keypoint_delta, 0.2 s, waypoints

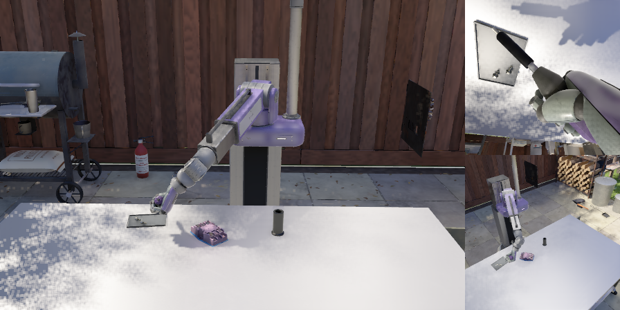R -315 758 1514, -98 15 13, 10 93 -35, 0, tips 36 65 102, 19 31 76, 5 29 74, -8 25 70, -21 27 71. Base. Camera 877, 0 35 94, 100 0 0

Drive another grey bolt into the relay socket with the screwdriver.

R546471489504522510506519503t497509495i501499477m499499496r500502481l504500480 B500500500
